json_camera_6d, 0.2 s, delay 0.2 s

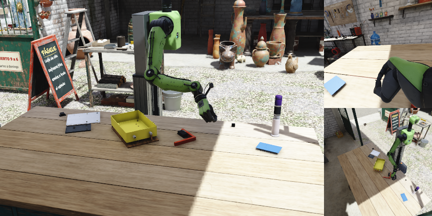R 286 71 1744, 62 78 7, -32 34 -88, 0, tips 18 41 105, 19 54 107, 7 44 66, -10 41 59. Base. Camera 1590, -3 -93 -37
{"arm": {"position": [0.286, 0.071, 1.744], "rotation": [0.711, -0.528, -0.464, -0.324, 0.339, -0.883], "gripper": 0.000, "thumb": [0.018, 0.041, 0.105], "index": [0.019, 0.054, 0.107], "middle": [0.007, 0.044, 0.066], "ring": [-0.010, 0.041, 0.059]}, "base": [0.000, 0.000, 0.000]}

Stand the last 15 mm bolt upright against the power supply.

{"arm": {"position": [0.249, 0.100, 1.772], "rotation": [0.708, -0.291, -0.644, -0.529, 0.385, -0.756], "gripper": 0.000, "thumb": [0.018, 0.043, 0.105], "index": [0.019, 0.051, 0.105], "middle": [0.007, 0.044, 0.066], "ring": [-0.010, 0.041, 0.059]}, "base": [0.000, 0.000, 0.000]}
